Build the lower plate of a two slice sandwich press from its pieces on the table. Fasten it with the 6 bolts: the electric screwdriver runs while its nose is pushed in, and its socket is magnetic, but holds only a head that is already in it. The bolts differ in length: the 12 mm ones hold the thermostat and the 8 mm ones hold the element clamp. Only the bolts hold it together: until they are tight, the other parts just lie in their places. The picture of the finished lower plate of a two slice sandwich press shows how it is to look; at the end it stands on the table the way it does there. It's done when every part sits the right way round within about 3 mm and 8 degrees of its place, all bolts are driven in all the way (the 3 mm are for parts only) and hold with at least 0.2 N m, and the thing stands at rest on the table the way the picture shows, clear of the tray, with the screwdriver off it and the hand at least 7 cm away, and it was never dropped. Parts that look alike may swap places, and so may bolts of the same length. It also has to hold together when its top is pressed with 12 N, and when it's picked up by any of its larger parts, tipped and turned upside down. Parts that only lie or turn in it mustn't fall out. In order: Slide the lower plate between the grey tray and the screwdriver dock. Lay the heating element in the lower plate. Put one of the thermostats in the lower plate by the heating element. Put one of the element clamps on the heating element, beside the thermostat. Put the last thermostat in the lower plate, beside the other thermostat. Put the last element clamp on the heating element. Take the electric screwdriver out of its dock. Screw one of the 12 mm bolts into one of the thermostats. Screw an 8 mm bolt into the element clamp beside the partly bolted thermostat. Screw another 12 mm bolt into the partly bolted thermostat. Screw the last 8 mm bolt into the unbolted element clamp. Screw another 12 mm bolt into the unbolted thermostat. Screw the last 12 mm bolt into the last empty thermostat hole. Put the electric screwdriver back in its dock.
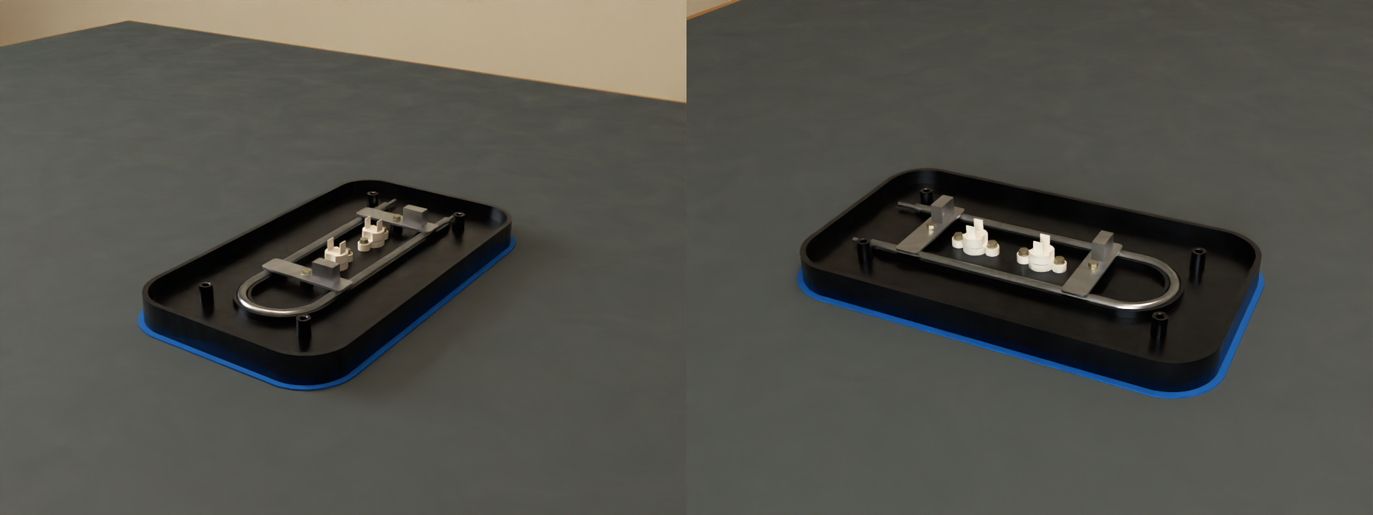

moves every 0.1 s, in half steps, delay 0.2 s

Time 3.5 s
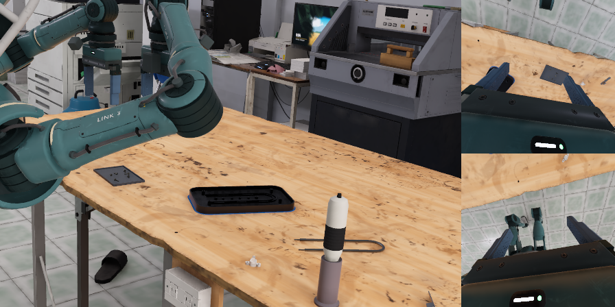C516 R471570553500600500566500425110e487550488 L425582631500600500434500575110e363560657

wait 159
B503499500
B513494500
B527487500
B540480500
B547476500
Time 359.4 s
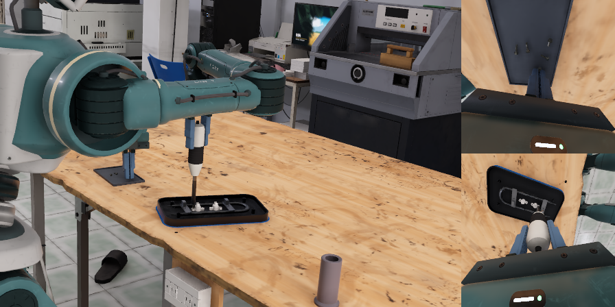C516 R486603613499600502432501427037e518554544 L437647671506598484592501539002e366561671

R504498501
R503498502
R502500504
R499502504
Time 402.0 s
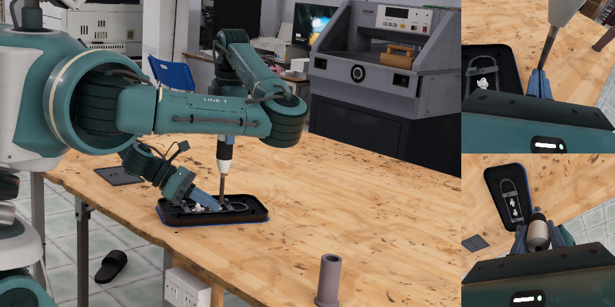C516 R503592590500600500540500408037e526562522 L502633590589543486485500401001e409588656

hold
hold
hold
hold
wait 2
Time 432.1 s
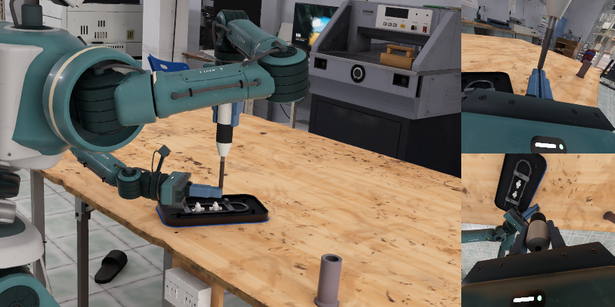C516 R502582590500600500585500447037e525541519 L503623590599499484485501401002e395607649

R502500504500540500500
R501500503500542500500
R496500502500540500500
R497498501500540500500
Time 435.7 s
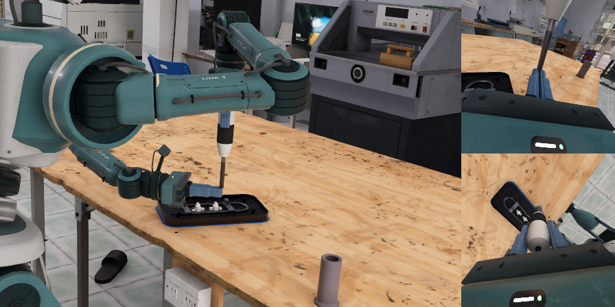C516 R503583590499600500484500401037e526548521 L503623590599499485485501401002e395606648

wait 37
L500500500500500500514
L500500500500500500507
hold
hold
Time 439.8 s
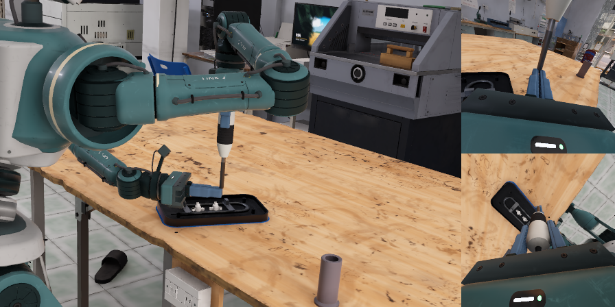C516 R503583590499600500484500401037e526548521 L503623590599499485485501401002e395606648

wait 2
R500494500
R500486500
R500478500e498478499
R499478502
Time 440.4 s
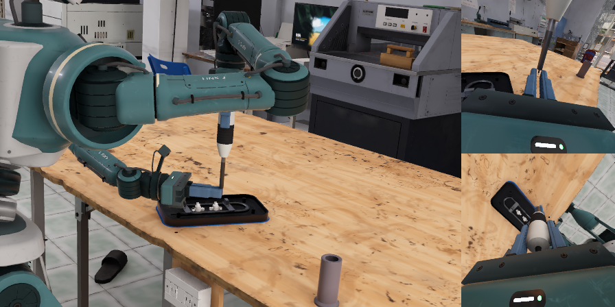C516 R503582590499600500484500401037e526548521 L503623590599499485485501401008e395606648

R499482502e497476498
R500490500
hold
R500496500
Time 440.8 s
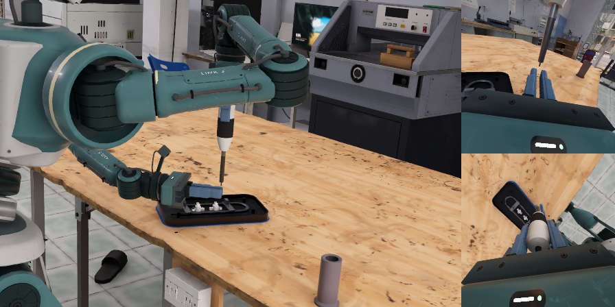C516 R503579590499600500484500401037e525544521 L503623590599499484484500401008e395606648

hold
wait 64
L492500502
L473502508501500503500
L454504522498500511500
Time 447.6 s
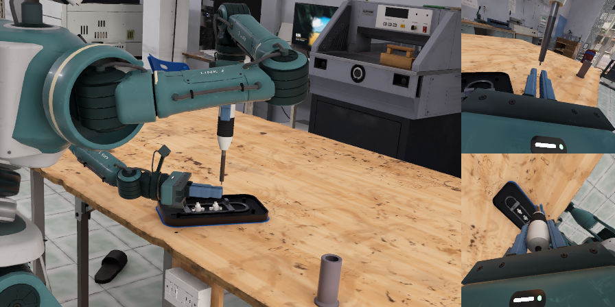C516 R503579590499600500484500401037e525543520 L503623590599499485485501401008e395606648

L442506548495500526500
R494502506 L439508570494500539500
R480512520e495486516 L441512583493500548500e456394571
R464524536e490482534 L442514589492500552500
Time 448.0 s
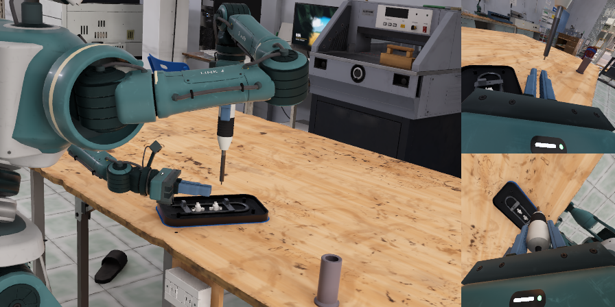C516 R503579590499600500484500401037e525543520 L495624595599508485485498401008e388602654

R448536554 L438516594493498555500
R438544562 L435516591493496555500
R437546564 L436512587492496552500
R443544558 L439512582493494551500e486370515
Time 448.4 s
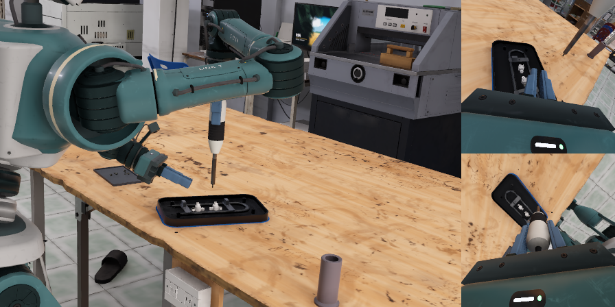C516 R496584597499600500484500401037e523541528 L482627613590541484488487402008e379579668

R456540548 L443512580495494547500e495380504
R468538534e483518537 L445510576496494546500e511382495
R482532520 L452510566497494541500
R492522509 L460506557500492533500e524416482
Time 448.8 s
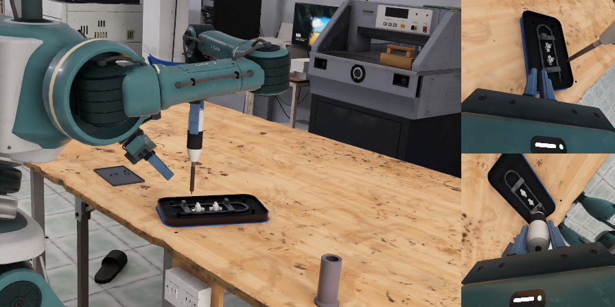C516 R484593609499600500484499401037e519543542 L469630630571569484498480402008e375553672

R498506503e499502502 L468500553503494528500e502454487
R497508501 L465504546501494527500e492482495
R499506502 L462502554501494532500e484492499
R500510500 L447506570501492542500e472512503
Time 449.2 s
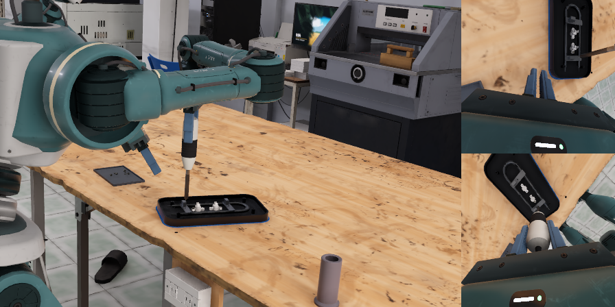C516 R482599612499600500484500401037e517548545 L460632643552584486508479402008e377536669

R498510499 L433508583500490550500e470528506
L430504588504488553500e481532507
L432502589505486554500e497532505
L432504592505486554500e508534505
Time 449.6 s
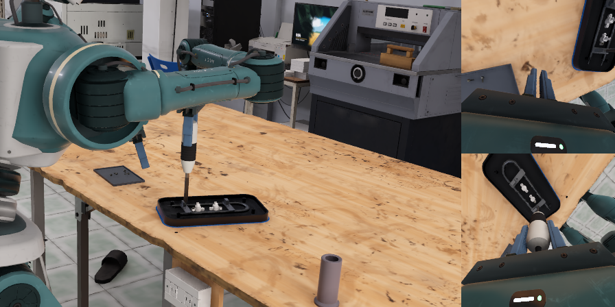C516 R482601612499600500484500401037e517548545 L449633657528595489519483403008e372538670

L439510582505488547500e517536507
L456524560506492535500e521534504
L474534536505494522500
L489532517e512530503
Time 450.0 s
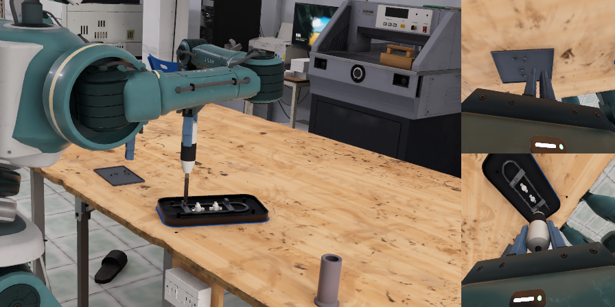C516 R482601612499600500484500401037e517548546 L435634675493599492532495405008e372545671

L496524507
L496520502e499520502
L500514500
hold
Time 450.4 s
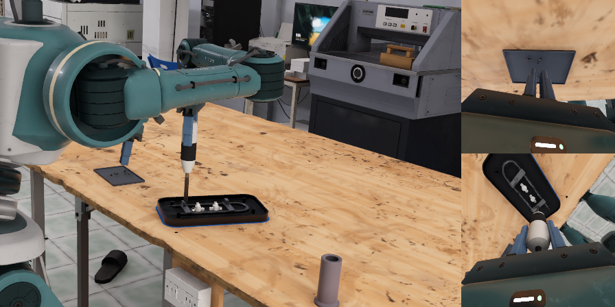C516 R482601612499600500484500401037e517547546 L431640679483598493534500406008e375550672

hold
hold
hold
hold
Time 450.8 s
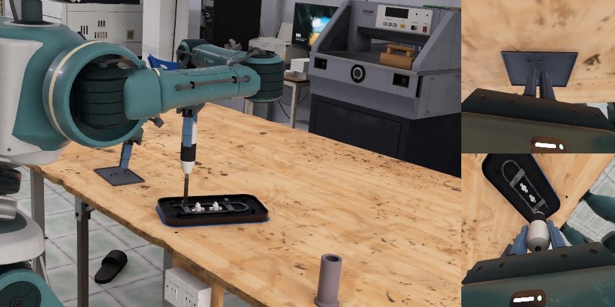C516 R482601612499600500484500401037e517548546 L431641679483598494534500406008e375552672

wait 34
L500500500502502501500
hold
L500502500500502500500
L500502500500502500500
R500498500 L502502501500504500500
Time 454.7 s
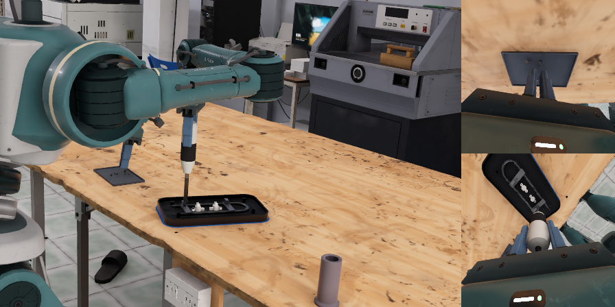C516 R482601612499600500484500401037e517548546 L431641679483598495533501406008e375552672

L502502501
L500502500500504500500
L498502499
L500502500500504500500
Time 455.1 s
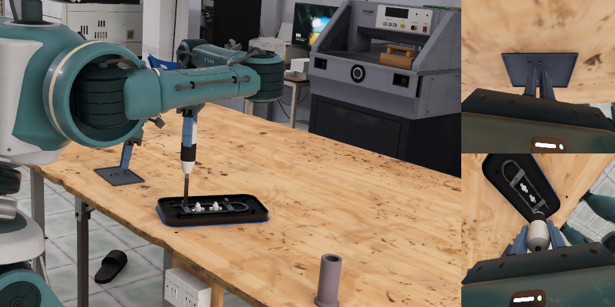C516 R482601612499600500484500401037e517548546 L432642680483598495531501405008e375552672

L500502500
L500502500500502500500
L500502500500504500500
L500502500
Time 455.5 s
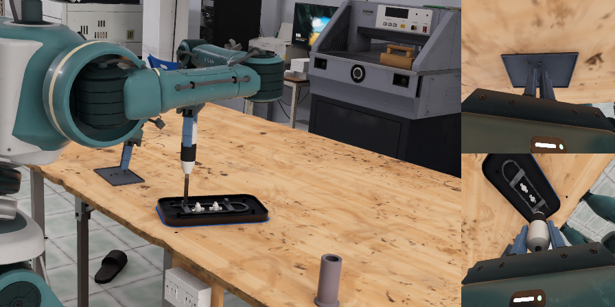C516 R482601612499600500484500401037e517548546 L432642680483598496529501404008e376553672

L500502500500502500500
L500502500500502500500
L500502500500504500500
L500502500500504500500
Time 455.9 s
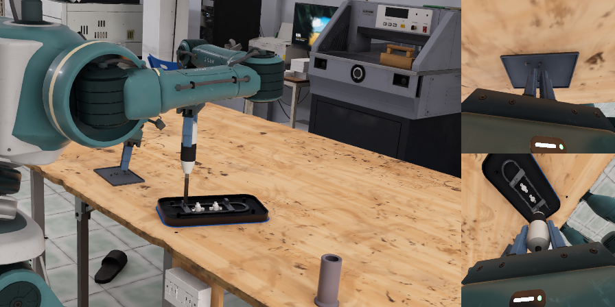C516 R482601612499600500484500401037e517548546 L432643680482598496527501404008e376553672

hold
L500502500500502500500
L500502500500504500500
L500502500500504500500
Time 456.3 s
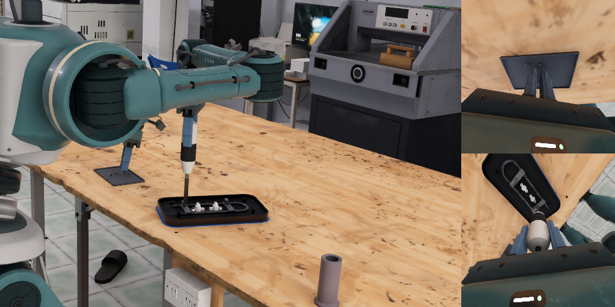C516 R482601612499600500484500401037e517548546 L432643680482598496525501403008e376553672

L502502501500504500500
hold
L500502500500502500500e496512499
L501502498500502500500e488524500
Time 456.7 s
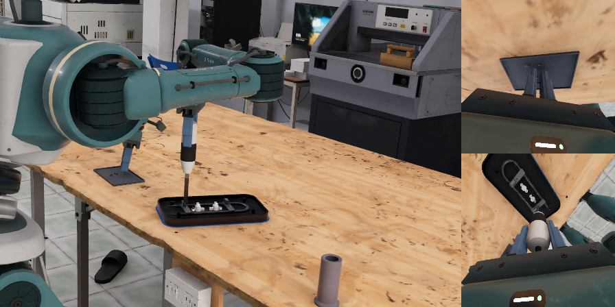C516 R482601612499600500484500401037e517548546 L432644680482598497522501403008e376553672

Re501500498 L500500500500502500500e486530500
L499498502
hold
L498506499502502501500
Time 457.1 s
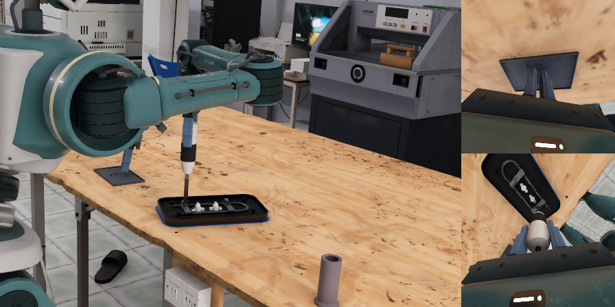C516 R482601612499600500484500401037e517550545 L432644680482598497521501402008e374558672

hold
L498502499e496510499
hold
hold
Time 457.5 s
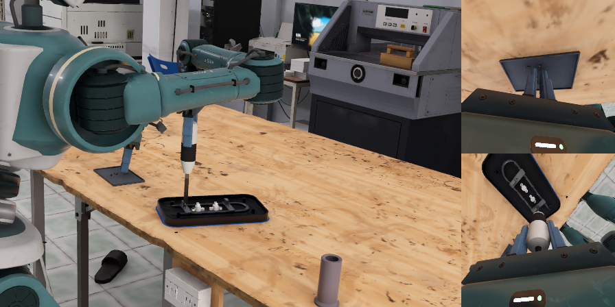C516 R482601612499600500484500401037e517548545 L432644680482598498520501402008e374558672

hold
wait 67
L500498500500498500500
L500498500500496500500
hold
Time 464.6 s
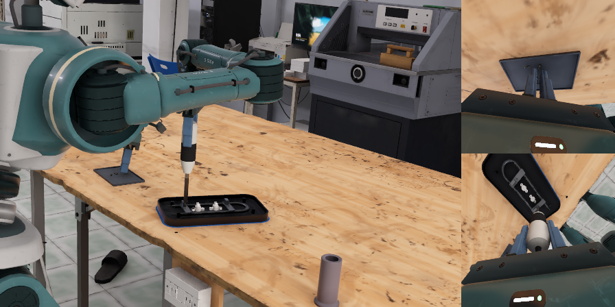C516 R482601612499600500484500401037e517548545 L432645680482598498520501402008e374559672

L500500500498496499500
hold
L500500500500496500500
hold
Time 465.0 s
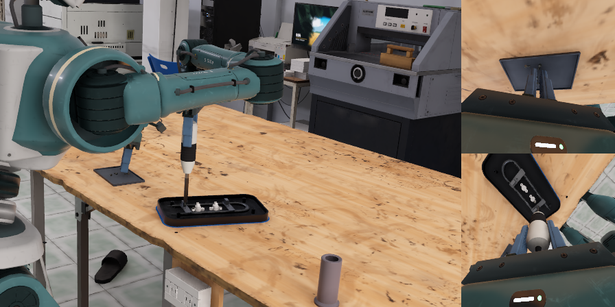C516 R482601612499600500484500401037e517548545 L432644680482598497523501403008e374559672

L501500498500498500500
L500500500500498500500
L500500500500496500500
hold
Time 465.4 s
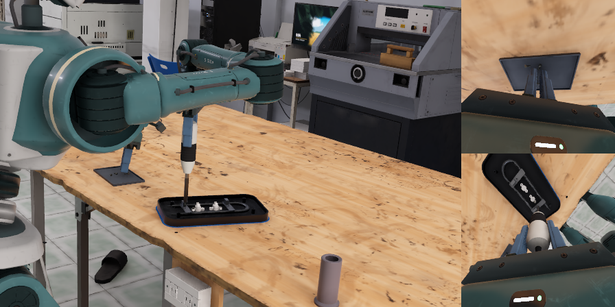C516 R482601612499600500484500401037e517548545 L432645680482598496525501403008e374559672

L500500500501496498500
hold
L501498498498498499500
L501498498498498499500
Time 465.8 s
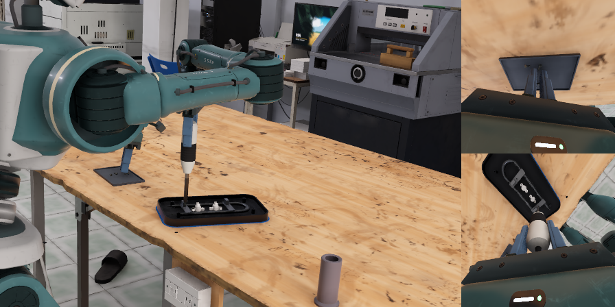C516 R482601612499600500484500401037e517548545 L432645680483598496527501404008e373559671

L500500500500496500500
hold
L500500500500496500500
hold
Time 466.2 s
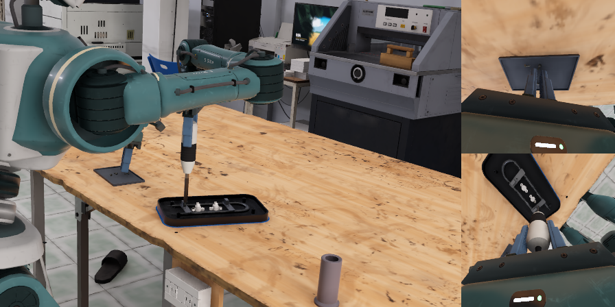C516 R482601612499600500484500401037e517548545 L432644680483598495529500404008e373559671

L502500501500496500500
hold
L501504498500498500500
L499506497
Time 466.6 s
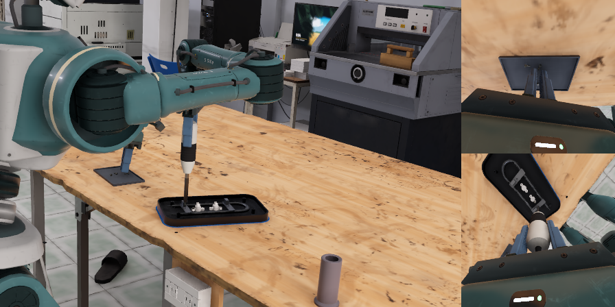C516 R482601612499600500484500401037e517548545 L432645680483598495531500405008e373560671

L500508500
L500508500
L500506500
L500506500
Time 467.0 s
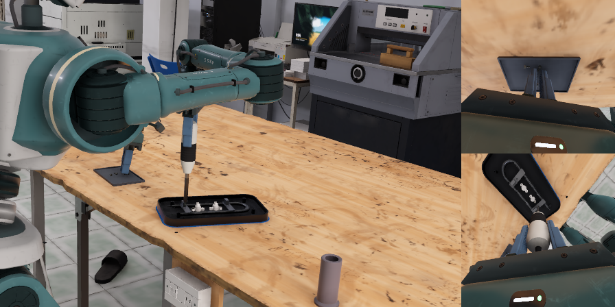C516 R482601612499600500484500401037e517548545 L432646680483598495532500405008e373560671

L499506502
L497506501
hold
L500500500
